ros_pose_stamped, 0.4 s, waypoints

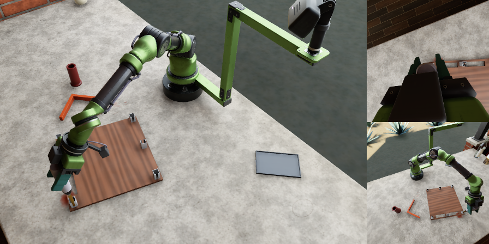R 620 227 164, 57 -10 -82, -18 -98 0, 39. Camera 659 857 970, -41 -54 -74, -79 61 0
pose: {position: {x: 0.6204, y: 0.2271, z: 0.1644}, orientation: {x: 0.949, y: -0.084, z: 0.301, w: 0.028}}
gripper: {position: 0.0392}

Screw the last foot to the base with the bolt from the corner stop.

pose: {position: {x: 0.6204, y: 0.2272, z: 0.1595}, orientation: {x: 0.949, y: -0.085, z: 0.302, w: 0.029}}
gripper: {position: 0.0290}
